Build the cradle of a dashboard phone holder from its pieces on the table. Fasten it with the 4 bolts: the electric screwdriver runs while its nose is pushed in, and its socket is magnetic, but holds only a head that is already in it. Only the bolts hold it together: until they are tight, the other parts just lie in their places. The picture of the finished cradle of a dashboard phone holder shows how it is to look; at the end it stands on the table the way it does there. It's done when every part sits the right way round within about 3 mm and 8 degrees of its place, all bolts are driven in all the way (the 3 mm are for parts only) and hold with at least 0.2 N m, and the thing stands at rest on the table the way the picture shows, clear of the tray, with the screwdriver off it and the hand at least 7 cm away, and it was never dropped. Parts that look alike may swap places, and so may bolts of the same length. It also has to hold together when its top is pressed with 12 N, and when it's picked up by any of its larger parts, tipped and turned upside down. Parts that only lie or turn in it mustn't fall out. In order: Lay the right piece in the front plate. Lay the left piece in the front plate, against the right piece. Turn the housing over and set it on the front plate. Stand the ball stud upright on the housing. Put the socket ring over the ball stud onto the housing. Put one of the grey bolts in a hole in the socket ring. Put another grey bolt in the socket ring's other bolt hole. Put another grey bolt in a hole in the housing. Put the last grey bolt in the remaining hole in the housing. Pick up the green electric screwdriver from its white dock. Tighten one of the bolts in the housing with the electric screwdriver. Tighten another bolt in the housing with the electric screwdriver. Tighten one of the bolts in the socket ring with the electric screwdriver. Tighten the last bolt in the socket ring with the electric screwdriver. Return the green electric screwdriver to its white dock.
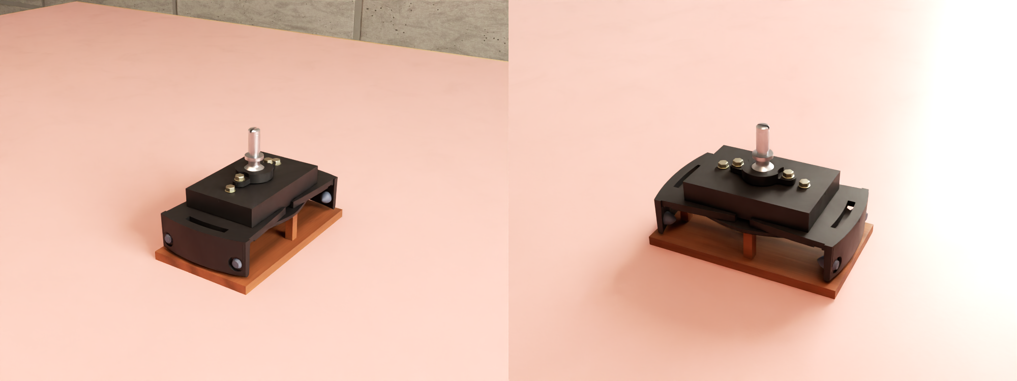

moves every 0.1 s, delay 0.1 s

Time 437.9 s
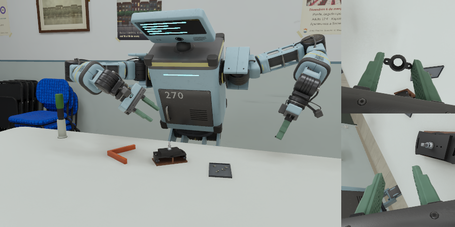C512 R490552508585552509459576450043e396516564 L598571497452587495465475410042e661489559

R525483494500499475500 L447481505498500521500
R525484494501499476500 L447481505498500521500
R523483494501500477500 L447480506498500521500
R522485496501500479500 L447481507498500521500
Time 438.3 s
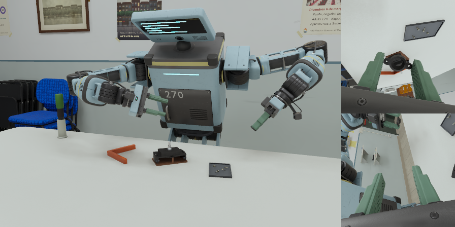C512 R502543505599514510493587450043e401531562 L571561500424565492476461411042e663497557

R521489498500500484500 L448481505498500520500
R519493498500500489500 L448480502498500521500
R516496499500500494500 L449480503498500521500
R514499500 L449480505498500521500
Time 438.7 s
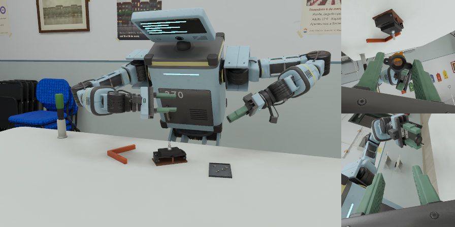C512 R509540504599500510505587450043e406540559 L551554502410542491488454412042e662508548

R510500501 L448479506498500521500
R506501501 L450480505498500519500
R502501500 L461485504498499515500
L475489504499499511500
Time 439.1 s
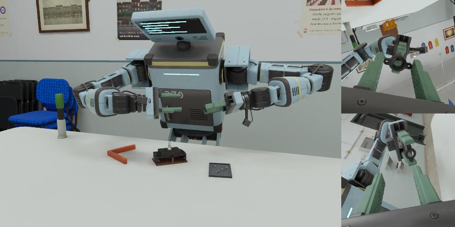C512 R512540505599500510505587450043e408541558 L531546504402516491501451413042e657522535

L480490504499499509500
L481491503499500508500
L484493502499500507500
L488495502499500505500
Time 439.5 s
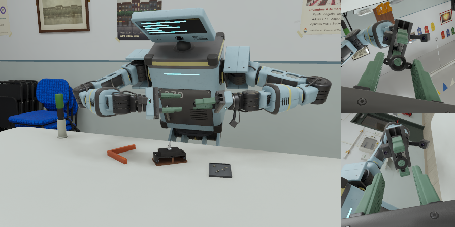C512 R512540505599500510505587450043e408541558 L523542506401503490507450414042e652534531

L493497501500500503500
hold
L500500500
hold
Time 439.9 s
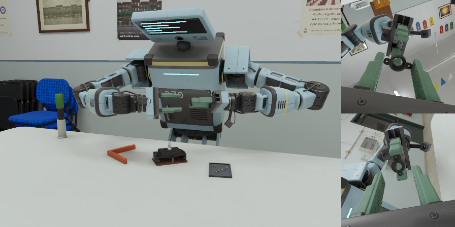C512 R512540505599500510505587450043e408541558 L521541506401500490509450414042e651537530

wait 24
R501500500
R504500501
R508501501
R513500502501500501500
R516499503e505496492
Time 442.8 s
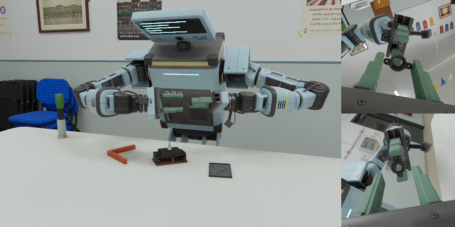C512 R515541505599500510505587451043e409541556 L521541506401500490509450414042e651537530

R516499503
R513500502
R510500501
R506500501
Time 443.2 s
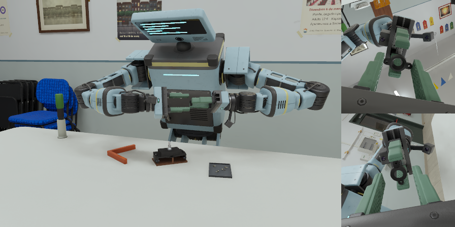C512 R521540506599501510504587451043e411540554 L521541506401500490509450414042e651537530

hold
hold
hold
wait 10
R500500500500500500467
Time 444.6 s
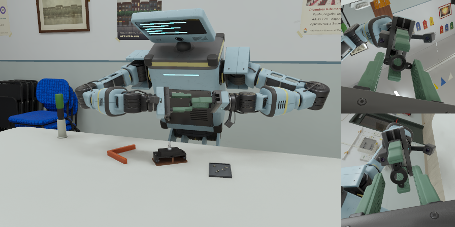C512 R522540506599501510504587451043e411540554 L521541506401500490509450414042e651537530

hold
hold
hold
hold
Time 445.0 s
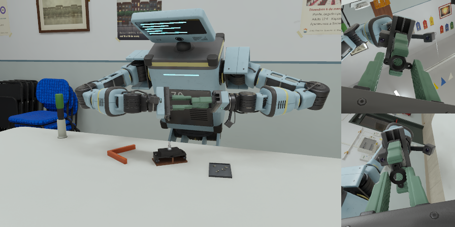C512 R522540506599501510504587451024e411540554 L521541506401500490509450414042e651537530

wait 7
L500500500500500500516
hold
hold
L500500500
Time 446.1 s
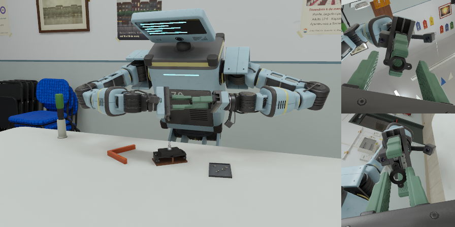C512 R522540506599501510504587451024e411540554 L521541506401500490509450414058e651537530

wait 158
L501500500
R499501499 L504501501
R497501499 L508501502
R494501500 L513501502e509502517
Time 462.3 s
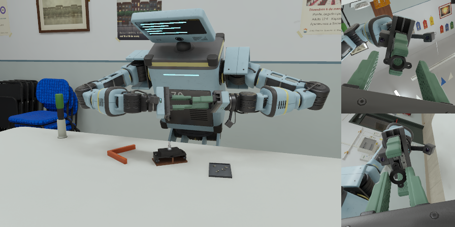C512 R522541506599501510504587451024e411540554 L522541506401500490509450414058e652537532

R493501500 L517501502
R493501500498499502500 L518503503
R494503499496499504500 L517506503
R495504498495500505500 L516507503
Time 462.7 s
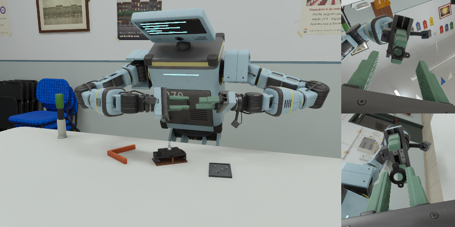C512 R519541506599503511503586449024e410539555 L530542507400500490508450414058e657537542

R495504499495500505500 L516508502e507504521
R495506499491498509500 L518514504e506512528
R495510499486497514500 L520521506e504520536
R495513498483496518500 L522526508e501525543
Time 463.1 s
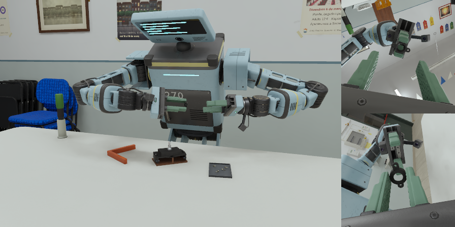C512 R516544505598516511494579439024e408532554 L537547509400500490508450414058e660542554

R493517498479494522500 L524531510e496531549
R492520497477492525500 L522531510e491532548
R491520496477489527500 L515523507e490524533
R490519496477486528500 L507514503
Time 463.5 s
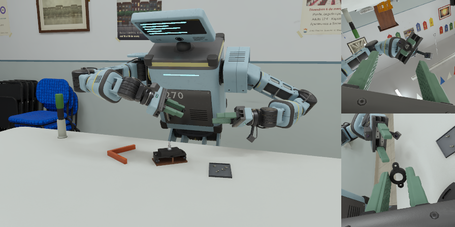C512 R513552504585551510479551416024e410516550 L547560513401500490509450414058e657554573

R489519497479484528500e519458488 L503507500
R489518498481483528500
R489518497483481528500 L500499501
R488517496486479528500
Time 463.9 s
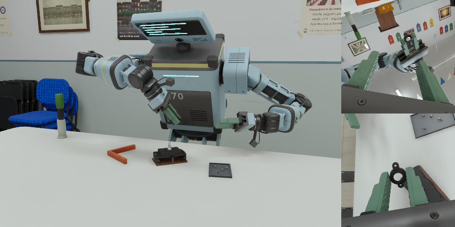C512 R509560503554584506489514402024e420500545 L549563513400500490509450414058e656556575

R487516497488479528500
R488515498491480526500
R490516498494483522500
R492517497496487517500
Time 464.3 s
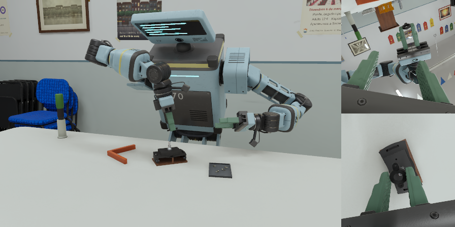C512 R503567501514599502518499402024e434492540 L548563513400500490508450414058e656556575

R495517498497492510500
R498515500499496505500e509500496
R500511501
R500507500
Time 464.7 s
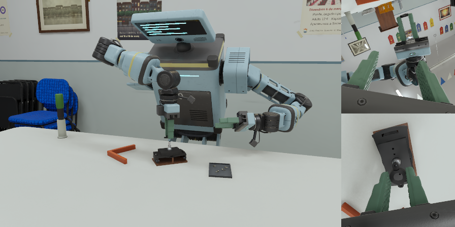C512 R501574501500600500529500404024e439492538 L548562513400500490508450414058e656555575

hold
hold
hold
hold
hold
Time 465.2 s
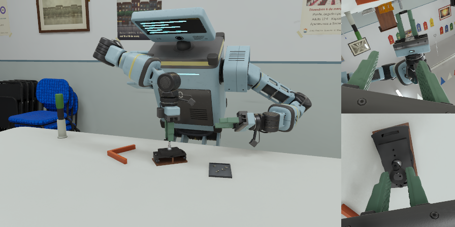C512 R501575501500600500529500404024e439493537 L548563513400500490508450414058e656555575

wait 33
R501503500
R501507501
R501512501
R501514501500501499500
R500511501
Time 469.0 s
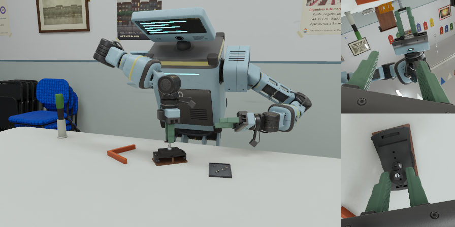C512 R502579501501600500529500404024e439496537 L548563513400500490508450414058e656555575

R499507501500500500500
R499504500
hold
R500500500
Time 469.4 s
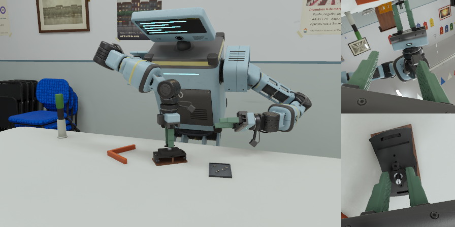C512 R501582501501600500528500404024e439497536 L548563513400500490508450414058e656555575

hold
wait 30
R500501500
R500503500
R500504500
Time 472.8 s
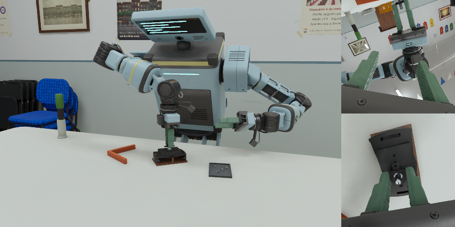C512 R501582502501600500528500404024e439497536 L548563513400500490508450414058e656555575

R500505500
R499505500
R499504500
R500504500
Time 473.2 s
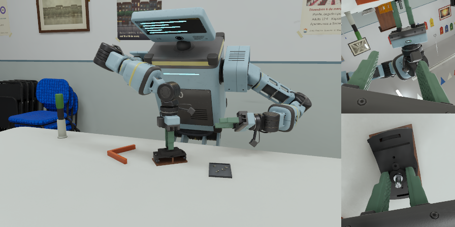C512 R501584501501600500528500404024e439498536 L548563513400500490508450414058e656555575

R500503500
R500502500
hold
R500500500
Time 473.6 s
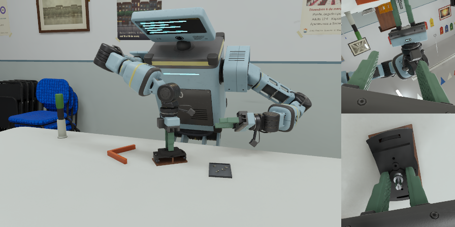C512 R501585501501600500528500404024e439499536 L548563513400500490508450414058e656555575

hold
hold
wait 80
R500500500500500500518
hold
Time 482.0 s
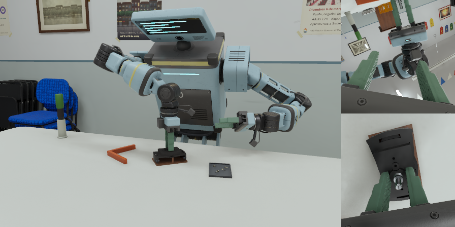C512 R501585501501600500528500404031e439499536 L548563513400500490508450414058e656555575

hold
hold
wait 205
L500500500500500500483
R500498500 L500499498500500497500
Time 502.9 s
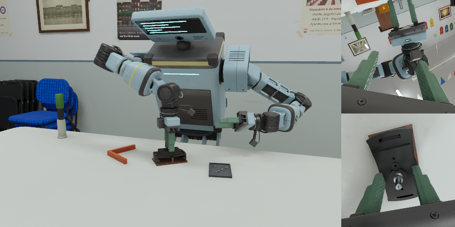C512 R501585501501600500528500404042e439499536 L548563513400500490508450414053e656555575

R500494500 L499497495501500494500
R499488500 L499493487502499487500e514466470
R499482500 L499488479503499480500e517447454
R499480500 L498485477504499477500e512438449
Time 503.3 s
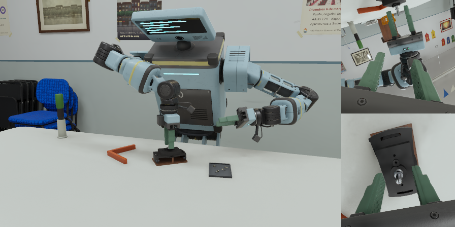C512 R501580501501600500528500404042e438496537 L548559508403520490499452412041e661540562

R497481501 L498485479504499477500
R493481501 L498485479504499476500
R483483505 L498492476504498472500
R472486509 L500500472505497468500
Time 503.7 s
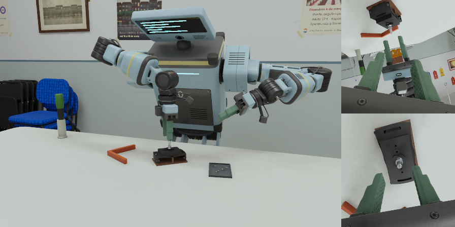C512 R497572503501600500528500404042e434491540 L547554498418556491483460410041e660517541

R460491514 L502514471505497465500
R454496517 L504527473505497464500e457450445
R450499518e459495528 L505536473504496463500e447463445
R449500518 L504541474504497463500e438473446
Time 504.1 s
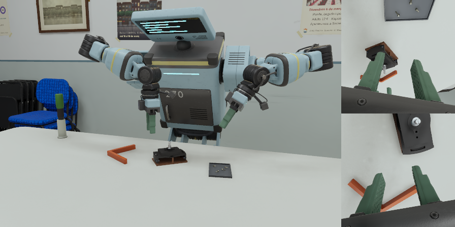C512 R478569510501600500528499404042e417488550 L549564486459591493471479407041e641496517

R453500517 L504542477504497466500
R459502515 L503539480503497470500
R470502510 L503532486502498478500
R482501505 L503525492502499487500e470509484
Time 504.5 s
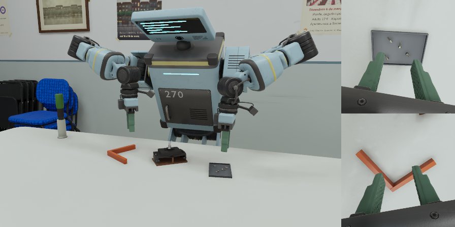C512 R460570516501600500528499404042e403489562 L550581477502600496469497405041e614490500

R492500502 L503517496501499494500
L501510499500500498500
L499504500
R500501500 L500502500
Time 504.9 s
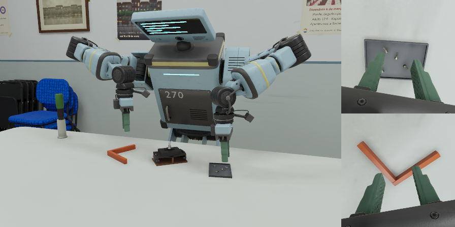C512 R458570516501600500528500404042e402490564 L550586476508600497469500405041e610493497

hold
hold
hold
hold
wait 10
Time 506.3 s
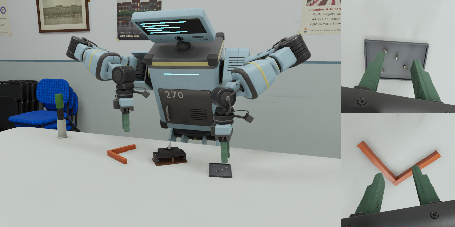C512 R458570516501600500528500404042e402490564 L550586476508600497469500405041e610493497

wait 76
L500501500500500500469
L500504500501500501500
L501509500501499503500
L501513499501499505500
L502516500501499505500
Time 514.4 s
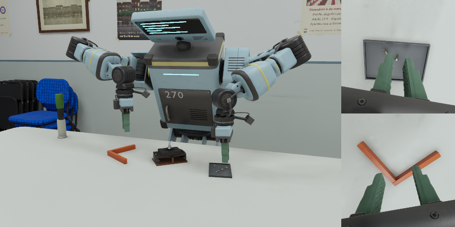C512 R458570516501600500528500404042e402490564 L551589476505600498470500405009e612496497

L502515501501499504500
L501512500
L500508500
L499505500
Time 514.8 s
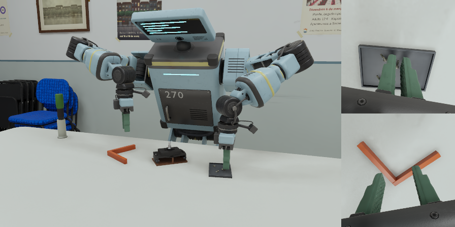C512 R458570516501600500528500404042e402490564 L551595476500600500471500404009e613499497

hold
L500501500
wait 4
L500501500
hold
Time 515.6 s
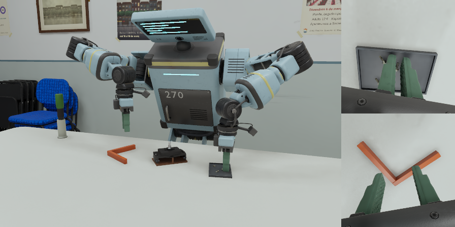C512 R458570516501600500528500404042e402490564 L551596476500600500471500404009e612499497

L500502500
hold
L500502500
L500500500
hold
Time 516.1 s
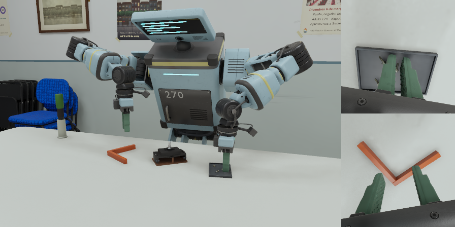C512 R458570516501600500528500404042e402490564 L551596476500600500471500404009e612499497

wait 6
L500500500500500500497
hold
L500500500500500501497
hold
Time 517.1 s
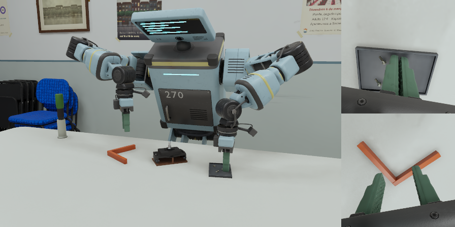C512 R458570516501600500528500404042e402490564 L551596476500600500471500404002e612499497

hold
hold
L500500500500500500505
hold
hold
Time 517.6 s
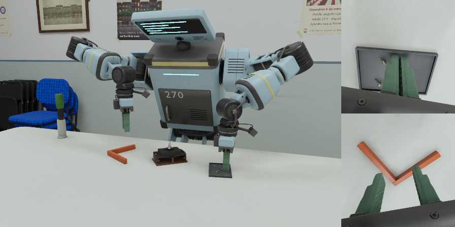C512 R458570516501600500528500404042e402490564 L551596476500600500471499404002e613500497

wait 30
R501500500500500500468
R505498498500502499500 L500498500
R511496496499504498500 L500494500
R521492492499507495500 L499487500
